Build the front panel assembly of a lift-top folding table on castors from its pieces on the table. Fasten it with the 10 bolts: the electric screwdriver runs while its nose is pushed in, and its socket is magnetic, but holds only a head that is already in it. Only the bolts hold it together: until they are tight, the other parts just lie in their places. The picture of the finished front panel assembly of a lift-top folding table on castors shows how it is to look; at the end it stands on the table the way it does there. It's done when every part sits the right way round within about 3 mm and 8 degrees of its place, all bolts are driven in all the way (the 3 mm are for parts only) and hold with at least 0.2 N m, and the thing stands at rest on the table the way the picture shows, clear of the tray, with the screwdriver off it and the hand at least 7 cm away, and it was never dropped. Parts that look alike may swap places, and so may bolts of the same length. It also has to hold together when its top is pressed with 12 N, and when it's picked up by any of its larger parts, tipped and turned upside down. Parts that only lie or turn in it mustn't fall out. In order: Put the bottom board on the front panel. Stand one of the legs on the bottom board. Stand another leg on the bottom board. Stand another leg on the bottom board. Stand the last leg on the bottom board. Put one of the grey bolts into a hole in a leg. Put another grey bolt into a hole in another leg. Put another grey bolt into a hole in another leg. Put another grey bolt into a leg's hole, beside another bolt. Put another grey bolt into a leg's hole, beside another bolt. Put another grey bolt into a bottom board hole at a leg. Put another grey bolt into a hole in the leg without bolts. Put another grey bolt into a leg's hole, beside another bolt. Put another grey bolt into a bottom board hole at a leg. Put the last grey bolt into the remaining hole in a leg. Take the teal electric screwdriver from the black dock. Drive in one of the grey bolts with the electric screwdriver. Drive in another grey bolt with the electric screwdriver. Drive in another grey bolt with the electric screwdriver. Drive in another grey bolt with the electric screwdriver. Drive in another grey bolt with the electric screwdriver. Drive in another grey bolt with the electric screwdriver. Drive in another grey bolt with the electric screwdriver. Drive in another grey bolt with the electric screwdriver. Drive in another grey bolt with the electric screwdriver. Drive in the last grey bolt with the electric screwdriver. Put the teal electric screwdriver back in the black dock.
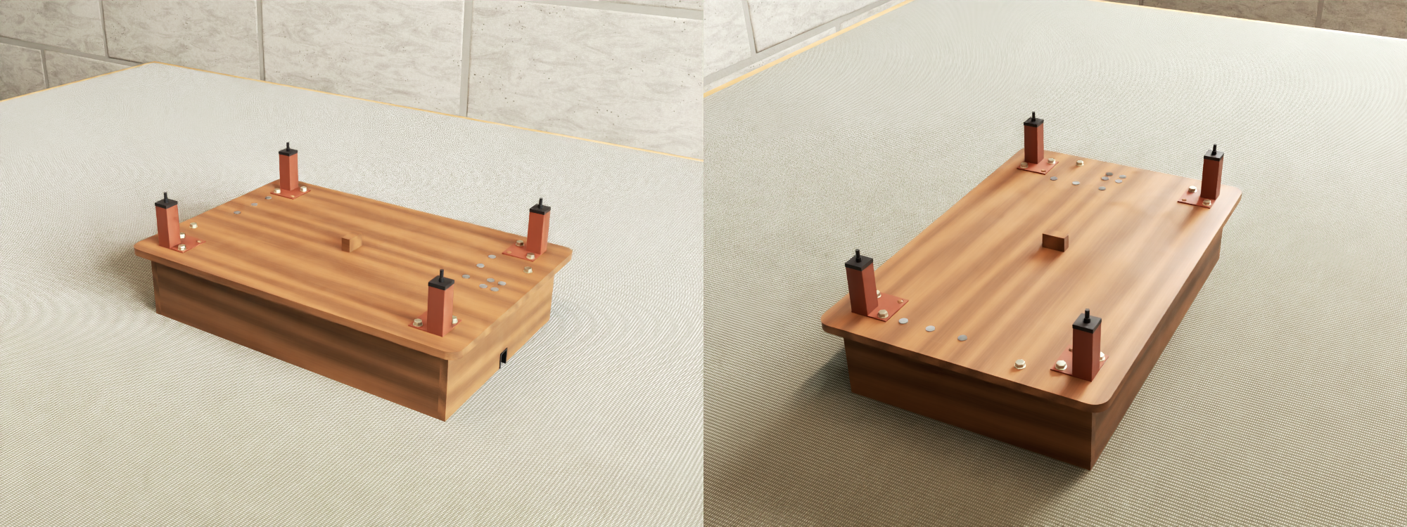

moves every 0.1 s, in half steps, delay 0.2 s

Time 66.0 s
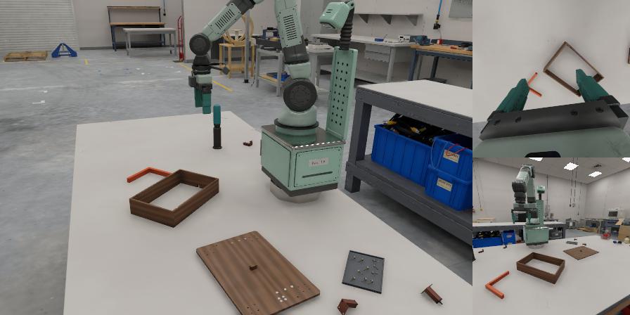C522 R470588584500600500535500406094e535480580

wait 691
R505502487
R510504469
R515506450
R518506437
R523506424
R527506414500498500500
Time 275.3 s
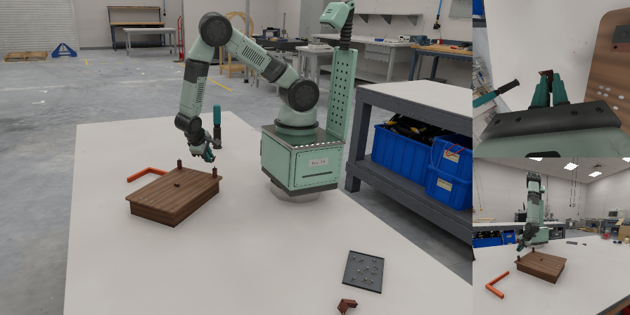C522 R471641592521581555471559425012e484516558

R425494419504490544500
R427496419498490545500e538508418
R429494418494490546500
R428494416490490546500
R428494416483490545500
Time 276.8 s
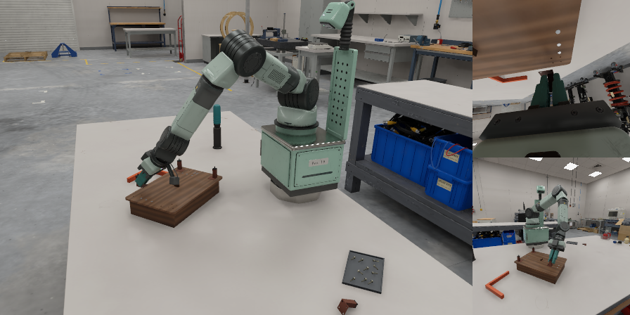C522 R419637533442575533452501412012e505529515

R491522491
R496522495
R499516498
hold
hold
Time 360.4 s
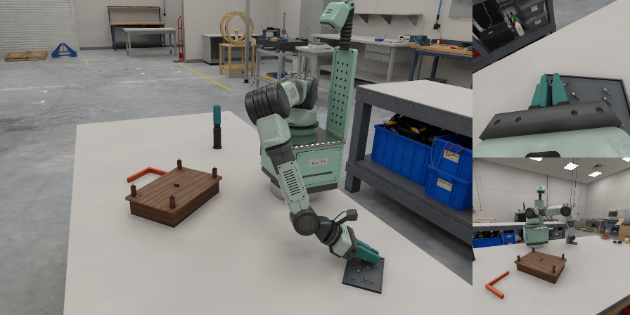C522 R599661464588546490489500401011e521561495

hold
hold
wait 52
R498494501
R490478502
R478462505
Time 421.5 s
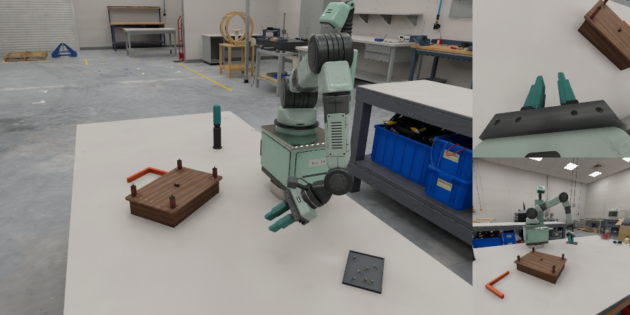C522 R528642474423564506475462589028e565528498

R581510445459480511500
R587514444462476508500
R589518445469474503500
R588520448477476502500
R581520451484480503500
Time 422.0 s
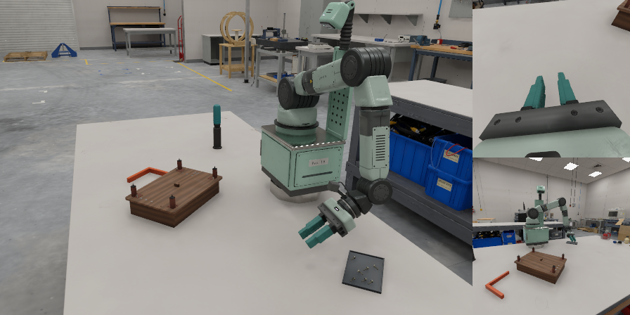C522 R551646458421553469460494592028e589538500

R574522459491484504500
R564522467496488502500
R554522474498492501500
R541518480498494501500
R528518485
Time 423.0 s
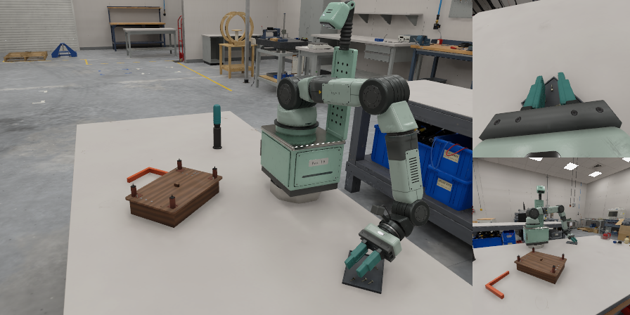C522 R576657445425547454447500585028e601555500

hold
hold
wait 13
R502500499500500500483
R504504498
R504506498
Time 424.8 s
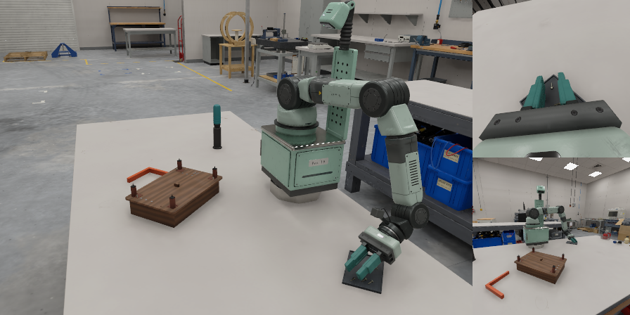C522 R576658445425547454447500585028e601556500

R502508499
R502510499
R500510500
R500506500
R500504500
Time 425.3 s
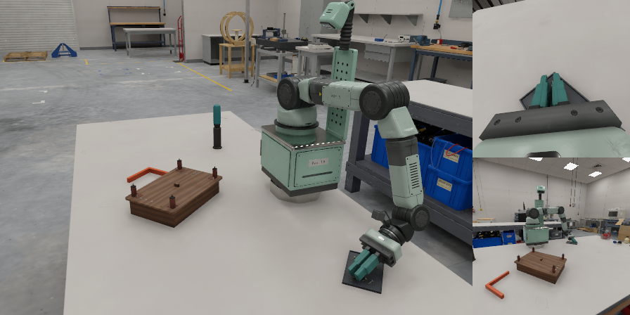C522 R576660444425547454447500585011e601558500

R500504500
R500506500
R500504500500500500489
hold
R500500500
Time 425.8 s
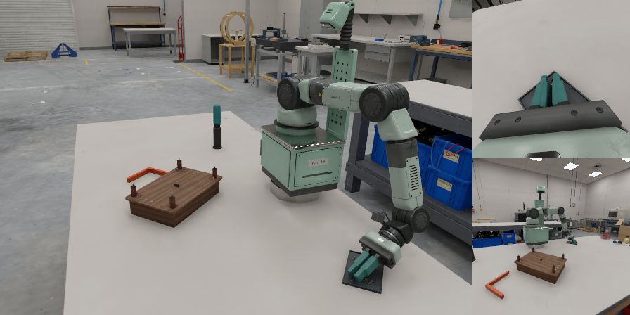C522 R576661444425547453447500585011e601559500

hold
hold
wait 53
R498498501
R493484505
R485468511
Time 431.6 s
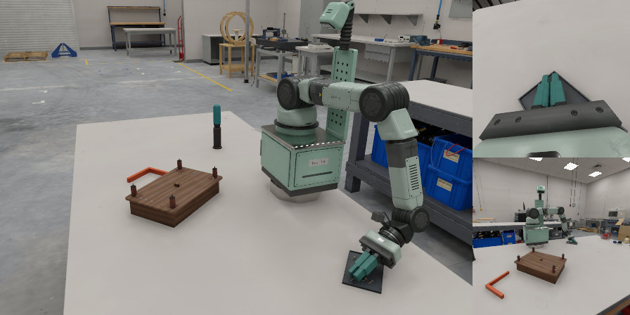C522 R576661444425547454447500585006e601559500

R469462520502502499500
R455460531501506497500
R440460542504510494500
R428458549507514490500
R421462554508520483500
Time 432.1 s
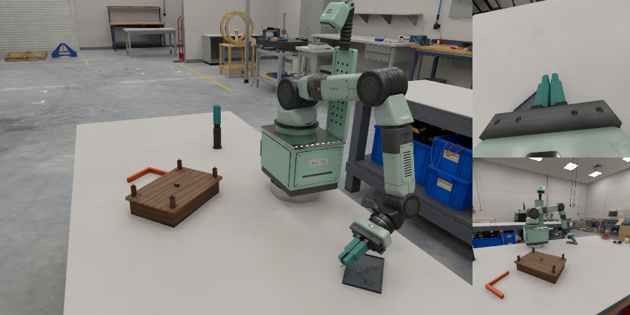C522 R569652450425549456449501586006e598549500

R421468554508526479500
R420474553509532476500
R417476554507536471500
R417478554505536467500
R420482551503536468500
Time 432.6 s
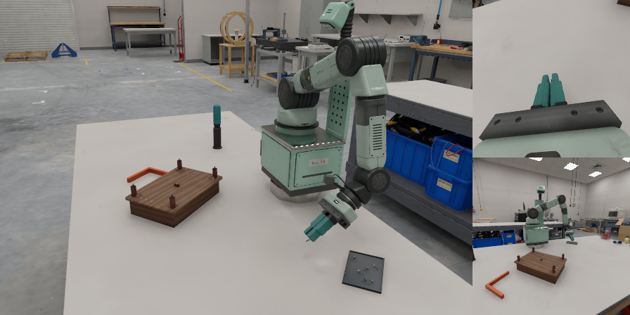C522 R544642466429568479474502597006e576525501

R418484552499538468500
R416488552495538469500
R416490552493538470500
R418492552492540471500
R418492552488540473500
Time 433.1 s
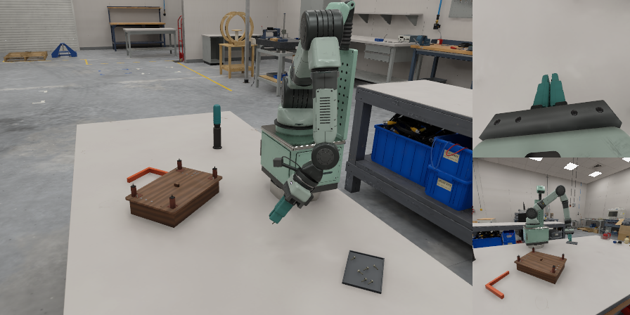C522 R522639481449586499510507599006e550511509

R421494548485538476500
R422496550483542477500
R424496547484542479500
R426498546483540481500
R428500545482542484500
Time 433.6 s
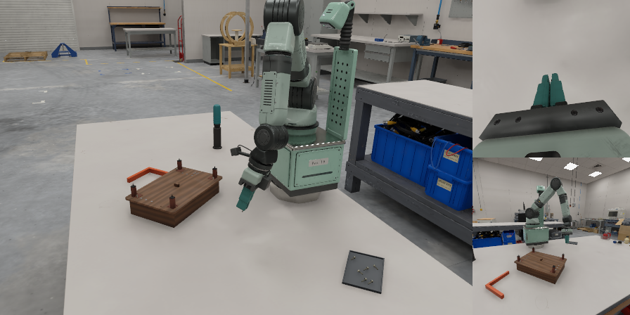C522 R501637494471596502549514586006e528505521

R430500544483544486500
R428498540483544486500
R432498539482542488500
R433500541482544488500
R436500537483544490500
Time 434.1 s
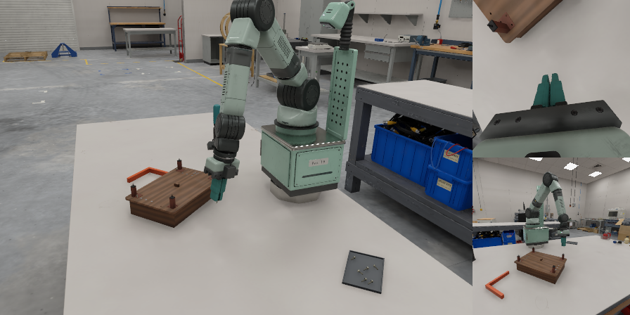C522 R481637506483598494581517556006e508504537

R436500537483546490500
R437502536483544492500
R434500538483546492500
R436500537483546492500
R435500535482546495500
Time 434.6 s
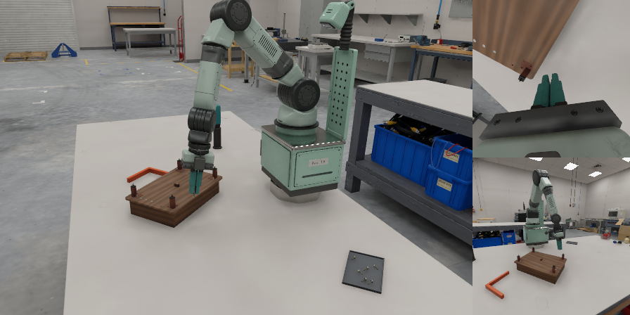C522 R463637516487598484598515514006e493507556

R435500535482546495500
R433500536485546496500
R425498538487544495500
R418498543487542495500
R418496543489538494500
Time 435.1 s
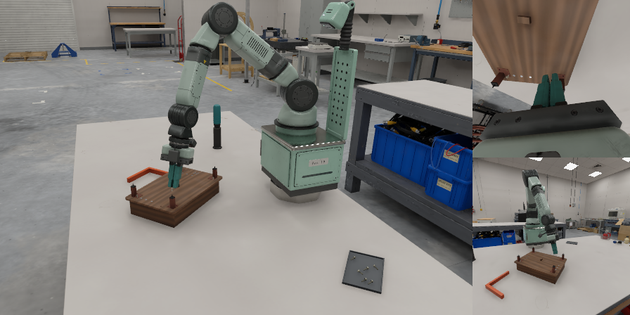C522 R445637526484596476595508469006e485512572

R418498538491532495500
R427502532496522495500
R438506527497514497500
R451512517497508499500
R464522507500504500500
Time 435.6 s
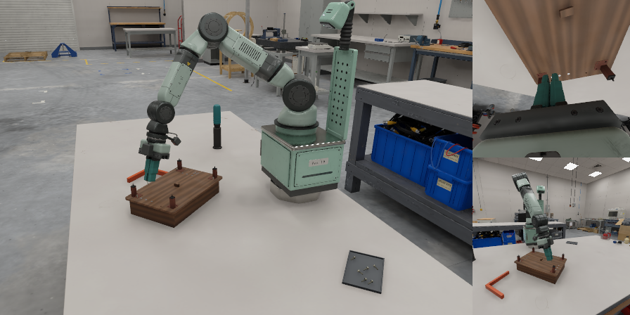C522 R424637536482595474584501445006e478521585

R478526501
R489526496500502500500
R494524496
R496522495
hold
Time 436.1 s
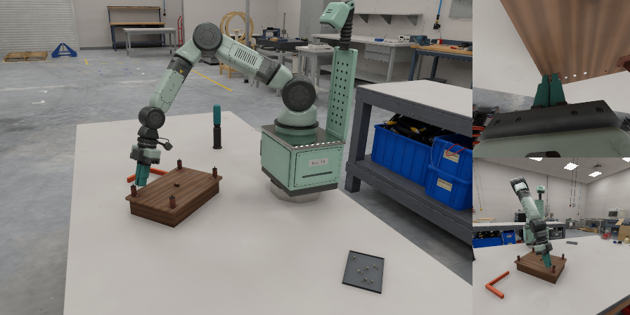C522 R419644537482595474582500443006e474528585

R499504498
hold
hold
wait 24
R497500499
R497502497
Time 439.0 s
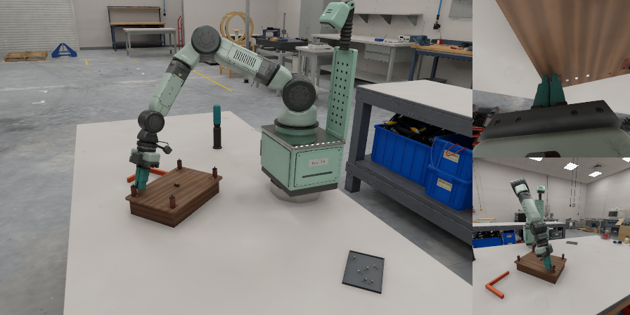C522 R418645536481595474582500443006e474529584

R497504497
R497504499
R500506500
R500506500
R500506500
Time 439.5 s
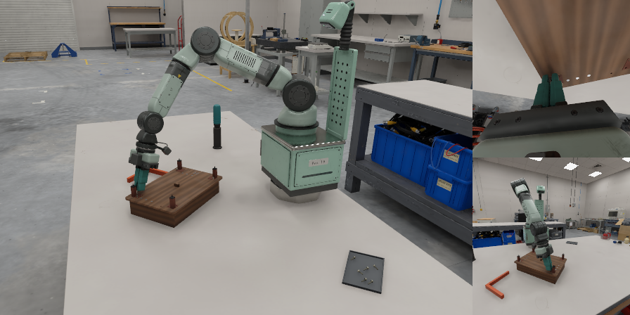C522 R418646536482595474582500443006e473530584

R500506500
hold
hold
hold
hold
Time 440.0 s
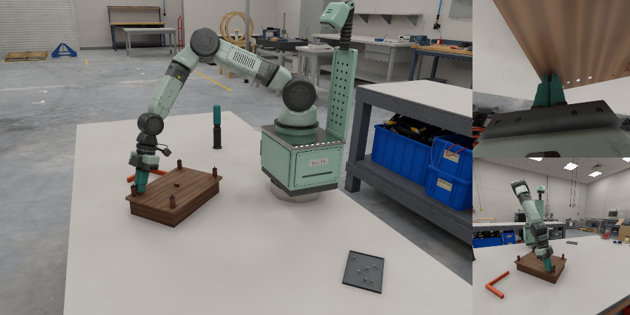C522 R418647536481595474582500443006e473531583

hold
R500500500500500500515
R500500500500500500504
hold
hold
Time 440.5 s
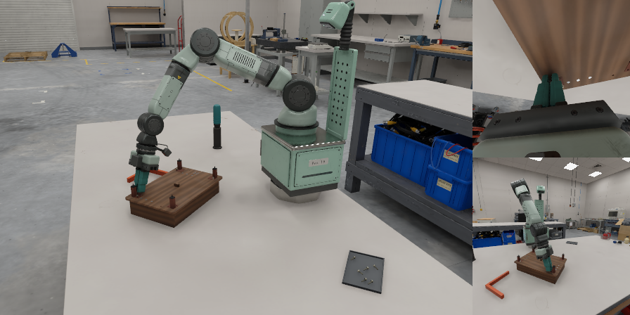C522 R418647536481595474582500443012e473531583

hold
hold
hold
hold
hold
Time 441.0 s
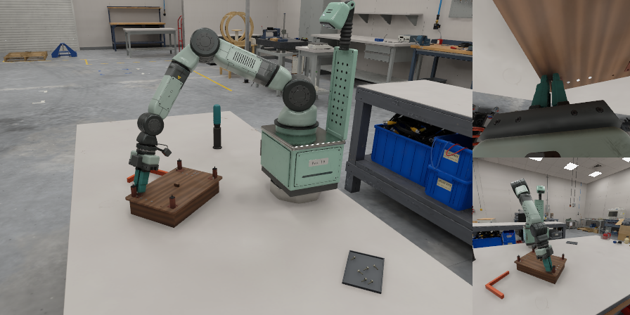C522 R418647536481595474582500443010e473531583

hold
hold
hold
hold
hold
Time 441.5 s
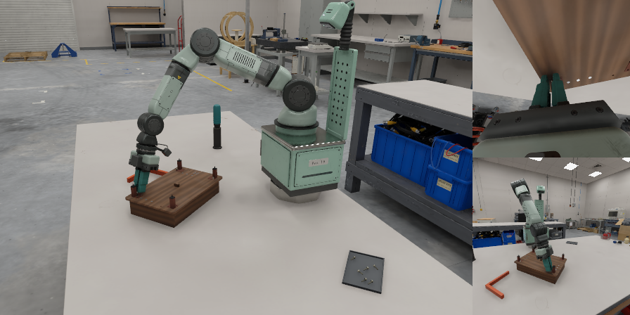C522 R418647536481595474582500443010e473531583

hold
hold
hold
hold
hold
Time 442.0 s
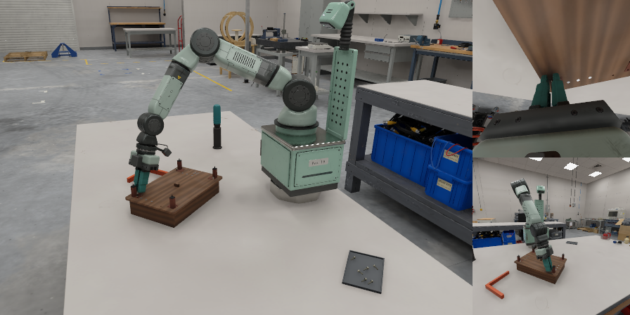C522 R418647536481595474582500443010e473531583

hold
hold
hold
hold
hold
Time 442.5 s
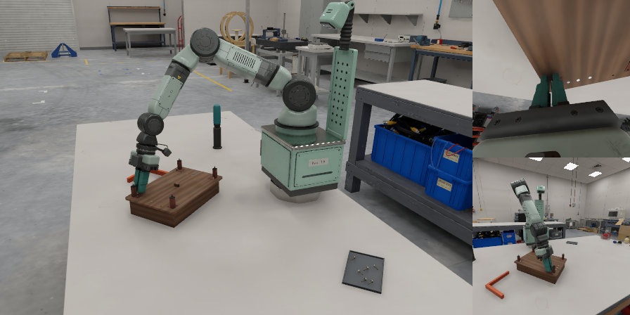C522 R418647536481595474582500443010e473531583

hold
hold
hold
hold
hold
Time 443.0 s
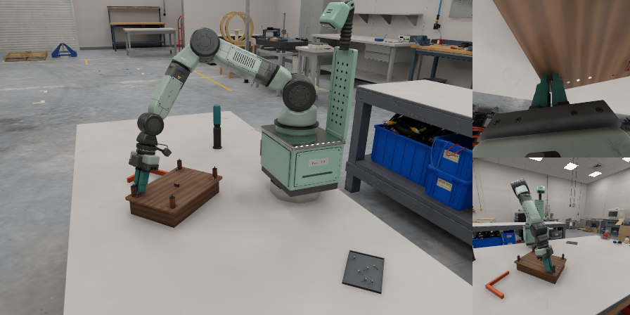C522 R418647536481595474582500443010e473531583

hold
hold
hold
hold
hold
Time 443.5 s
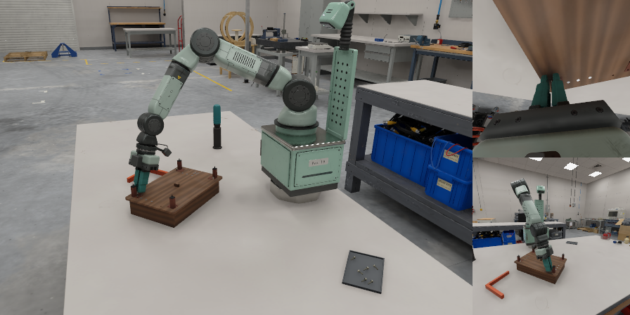C522 R418647536481595474582500443010e473531583

hold
hold
hold
hold
hold
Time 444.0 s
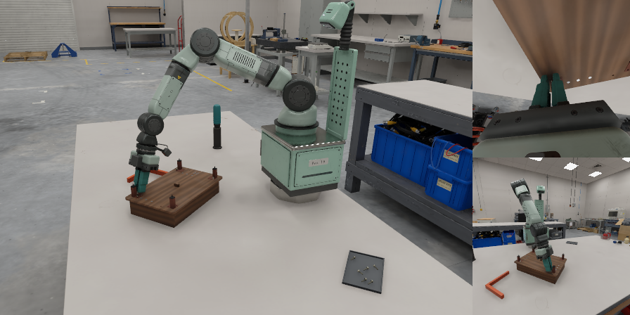C522 R418647536481595474582500443010e473531583

hold
hold
hold
hold
hold
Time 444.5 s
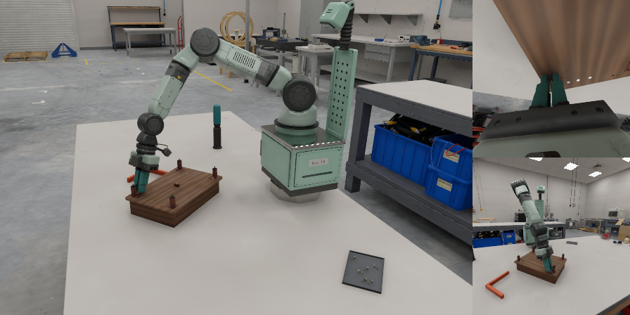C522 R418647536481595474582500443010e473531583

hold
hold
hold
hold
hold
